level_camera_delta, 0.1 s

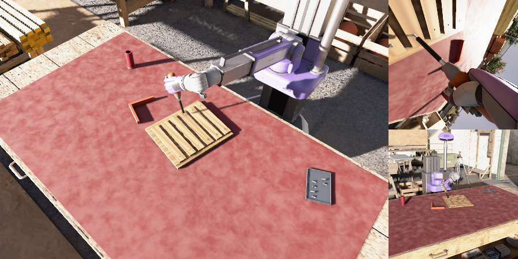R -100 941 1060, -12 35 93, -87 41 -27, 0, tips 36 65 102, 19 32 73, 6 29 74, -8 26 69, -20 27 69. Base. Camera 1092, 0 77 63, 100 0 0

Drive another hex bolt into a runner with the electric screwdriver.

R498499501500500500500t498505497i500500488m500500498r499503483l503500483 B500500500
